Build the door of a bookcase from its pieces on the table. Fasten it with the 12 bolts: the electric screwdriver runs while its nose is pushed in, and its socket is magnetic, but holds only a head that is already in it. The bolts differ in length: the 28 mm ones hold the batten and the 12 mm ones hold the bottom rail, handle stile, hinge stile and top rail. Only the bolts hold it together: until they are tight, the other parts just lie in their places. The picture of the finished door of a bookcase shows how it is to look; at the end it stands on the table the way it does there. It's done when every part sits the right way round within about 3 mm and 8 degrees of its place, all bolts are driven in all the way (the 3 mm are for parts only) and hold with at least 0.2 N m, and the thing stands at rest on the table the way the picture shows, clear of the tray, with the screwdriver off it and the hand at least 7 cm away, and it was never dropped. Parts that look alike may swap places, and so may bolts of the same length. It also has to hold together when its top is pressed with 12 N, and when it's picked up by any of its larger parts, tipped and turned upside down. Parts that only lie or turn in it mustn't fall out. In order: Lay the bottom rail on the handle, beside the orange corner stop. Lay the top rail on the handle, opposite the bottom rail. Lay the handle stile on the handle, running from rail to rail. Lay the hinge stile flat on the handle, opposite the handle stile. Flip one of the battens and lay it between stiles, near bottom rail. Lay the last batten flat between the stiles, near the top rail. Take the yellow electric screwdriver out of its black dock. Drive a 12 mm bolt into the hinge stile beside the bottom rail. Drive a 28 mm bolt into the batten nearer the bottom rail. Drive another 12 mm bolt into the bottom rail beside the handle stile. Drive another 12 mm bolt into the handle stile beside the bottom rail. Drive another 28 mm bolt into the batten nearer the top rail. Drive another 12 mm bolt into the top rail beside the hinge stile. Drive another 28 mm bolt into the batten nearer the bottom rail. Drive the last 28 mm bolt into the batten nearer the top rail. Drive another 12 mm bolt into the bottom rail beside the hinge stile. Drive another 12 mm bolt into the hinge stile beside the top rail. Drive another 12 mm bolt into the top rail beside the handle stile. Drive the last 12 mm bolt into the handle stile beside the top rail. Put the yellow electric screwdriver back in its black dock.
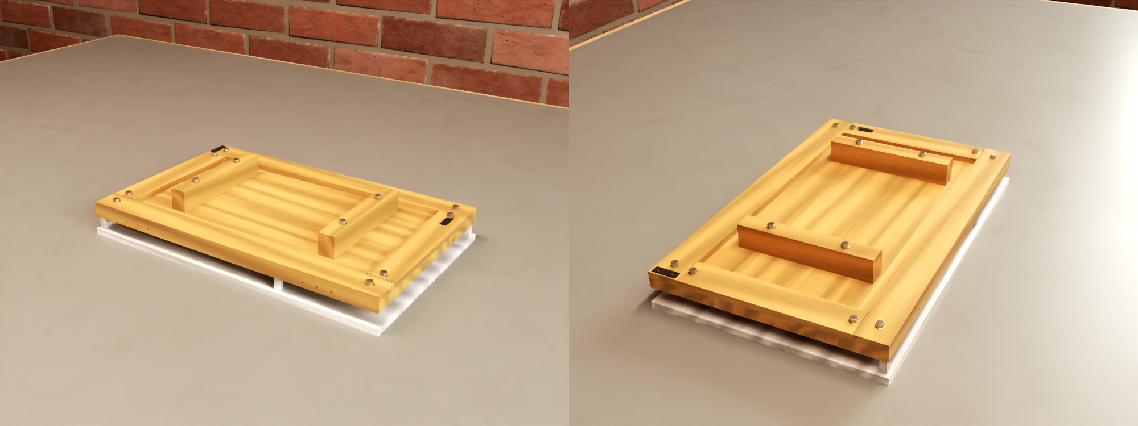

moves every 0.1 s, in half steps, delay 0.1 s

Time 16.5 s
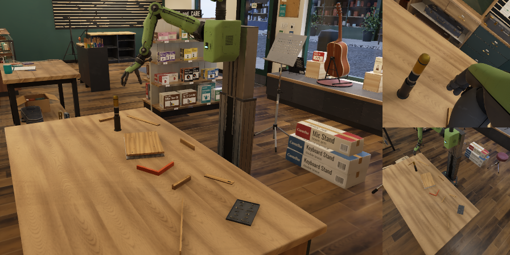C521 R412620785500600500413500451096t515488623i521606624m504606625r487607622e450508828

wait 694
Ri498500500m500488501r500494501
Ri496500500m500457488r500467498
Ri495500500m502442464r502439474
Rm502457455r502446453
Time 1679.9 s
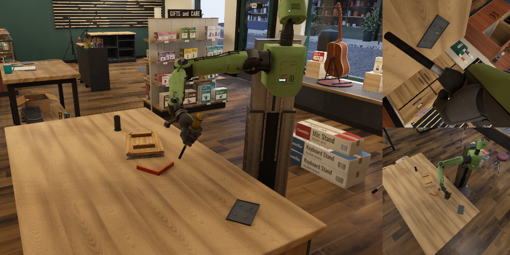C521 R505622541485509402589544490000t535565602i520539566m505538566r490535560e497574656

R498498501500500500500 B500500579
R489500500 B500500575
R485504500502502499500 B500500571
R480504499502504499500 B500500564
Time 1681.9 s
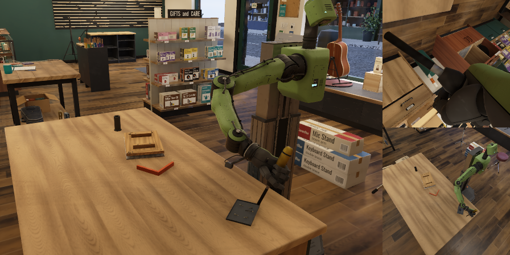C521 R576628469523509403587543525000t535565602i520539566m505538566r490535560e538579574

Ri500508492 B566500500
B560500500
B554500500
B545500500
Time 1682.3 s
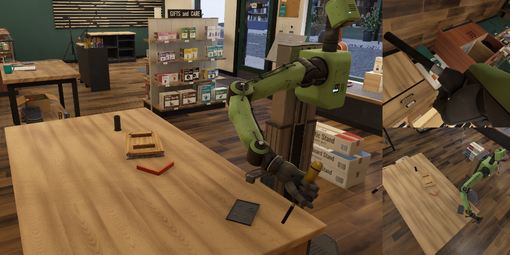C521 R590628445523510403587543525000t535565602i520539566m505538566r490535560e552579551

B534500500
B522500500
Ri501508492 B510500500
Rr500508493
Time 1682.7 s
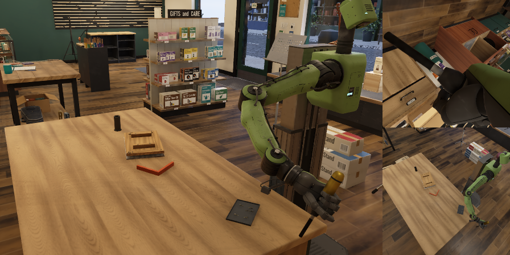C521 R597628431523510403587543525000t535565602i520539566m505538566r490535560e559579537

hold
hold
hold
hold
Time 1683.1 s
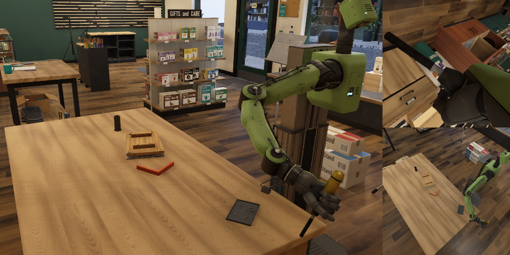C521 R597628432523509403587543524000t535565602i520539566m506538566r491535560e559579537

hold
Rr499508494
hold
Rm500508495
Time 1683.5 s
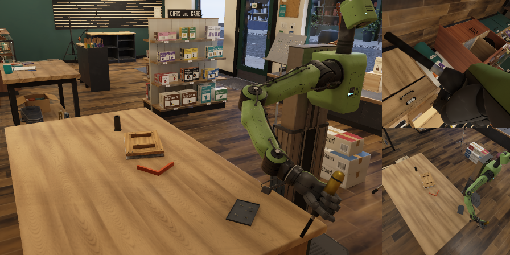C521 R597628432523509403587543525000t535565602i520539566m506538566r491535560e559579537

Ri501508491
hold
R501496502
R501488502
R501472502
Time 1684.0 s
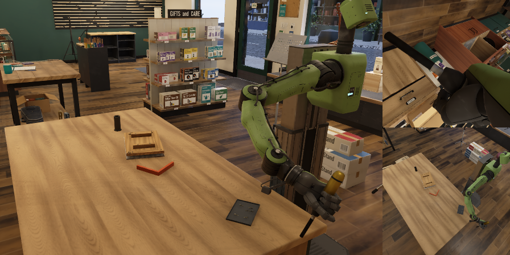C521 R597628432523510403587543525000t535565602i520539566m506538566r490535560e559579537

R501456502e500458500
R501444502e500448500
R501438502e500440500
R501436502m499508495e500436500
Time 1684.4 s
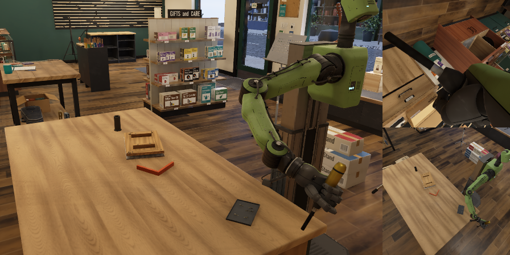C521 R597620431523509403587543525000t535565602i520539566m506538566r490535560e559571537

R502440504e499440503
R500450506e500448504
R500464506e499460507
R500480506
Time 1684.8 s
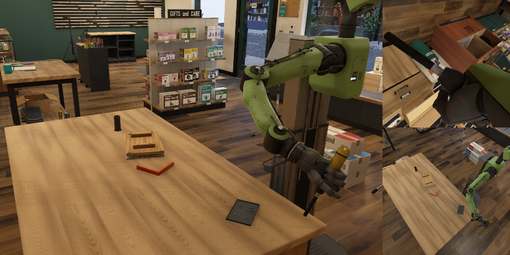C521 R597608431524510403587543526000t535565602i520539566m505538566r490535560e559560536

hold
Rm500508495
hold
hold
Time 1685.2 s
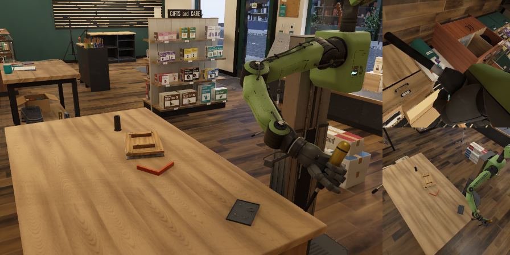C521 R597606432523510403587543524000t535565602i520539566m505538566r490535560e559557537

hold
Rm500508495
R501490502
R500478500
R501460502e500464500
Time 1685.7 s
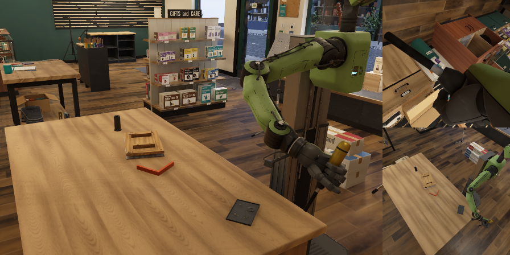C521 R597606432523510403587543524000t535565602i520539566m505538566r490535560e559557537

R501448502e500450500
R502438504e500440500
R502436504e500436500
R502438504e499436503
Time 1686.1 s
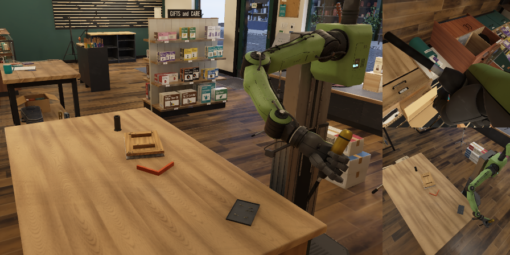C521 R597596431523510403587543525000t535565602i520539566m505538566r490535560e559547537

R500446504e500444504
R500458506e499456507
R500474506
hold
